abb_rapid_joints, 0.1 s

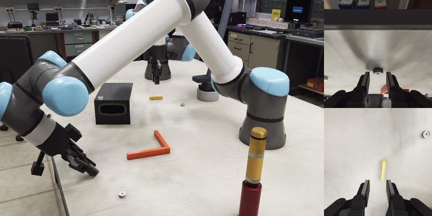R joints 43 -10 138 128 90 53, 217 -93 99, 0 -1 -100, 18 98 -1, 30. L joints -8 44 76 80 95 -6, 629 390 29, -64 0 -77, 0 -100 0, 30. Camera 755 1112 471, -40 -84 -36, -91 42 1
T_ROB_R: MoveAbsJ [42.8,-9.5,137.9,128.4,90.1,53.4], vmax, fine, tool0;
T_ROB_R: g_MoveTo 29.7;
T_ROB_L: MoveAbsJ [-8.2,43.6,76.0,80.2,95.4,-6.3], vmax, fine, tool0;
T_ROB_L: g_MoveTo 29.7;

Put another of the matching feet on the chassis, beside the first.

T_ROB_L: MoveAbsJ [-8.3,43.8,75.8,79.9,95.1,-6.6], vmax, fine, tool0;
T_ROB_L: g_MoveTo 0.0;
